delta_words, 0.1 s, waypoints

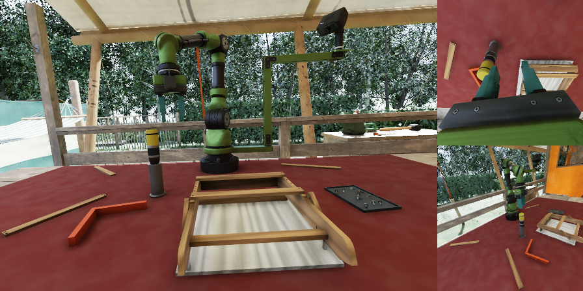R -142 7 632, 2 100 -8, 97 -1 24, 44. Camera 243, -1 16 99, 100 5 0

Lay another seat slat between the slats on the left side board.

R left 42 down 3 away 28 tipnear 1 cw 17
